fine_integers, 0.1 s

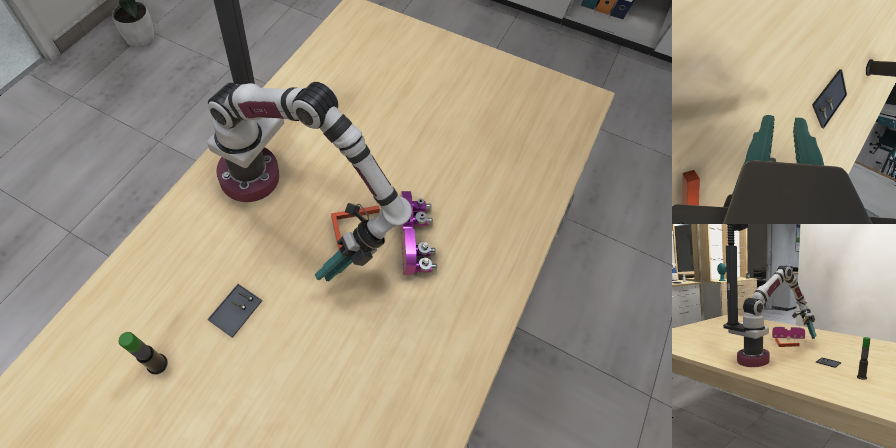R 363 -181 82, -40 -57 -72, -50 -52 69, 19. Camera 629 -577 1158, -25 43 -87, 86 51 0
36260,-18061,8241,22278,-8472,-2361,1946

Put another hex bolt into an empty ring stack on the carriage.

34300,-20146,7905,20711,-11916,-1995,1946
